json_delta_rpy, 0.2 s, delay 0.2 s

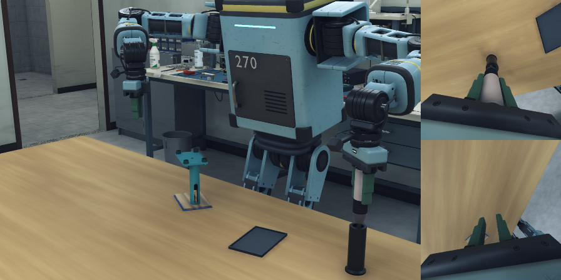R 366 -289 232, 0 0 -100, -87 -50 0, 24. L 405 585 188, -1 0 -100, -49 -87 1, 32. Base. Camera 1469 1200 650, -67 -69 -27, -72 70 -1

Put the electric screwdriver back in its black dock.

{"left": {"position": {"x": 0.1, "y": 0.1, "z": -7.1}, "grip": 0.00}}
